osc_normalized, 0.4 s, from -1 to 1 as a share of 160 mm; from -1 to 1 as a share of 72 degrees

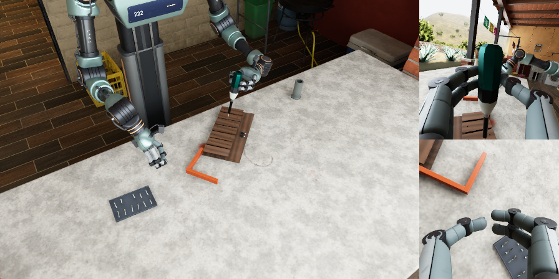R 530 -217 100, 47 31 -83, 80 -54 26, 6, tips 0 -12 129, 12 11 130, -12 11 131. L 444 158 246, 39 -90 18, -92 -37 11, 27, tips 0 23 145, 12 -21 147, -12 -22 146. Base. Camera 1252 -496 964, -59 39 -70, 55 84 0

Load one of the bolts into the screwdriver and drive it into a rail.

[0.065, -0.354, -0.080, -0.327, 0.081, 0.367, 0.91, 0.000, 0.000, 0.000, 0.000, 0.000, 0.000, 0.000, 0.000, 0.000, -0.304, 0.432, -0.120, 0.100, -0.016, 0.075, 0.80, 0.000, 0.000, 0.000, 0.000, 0.000, 0.000, 0.000, 0.000, 0.000, 0.000, 0.000, 0.000]
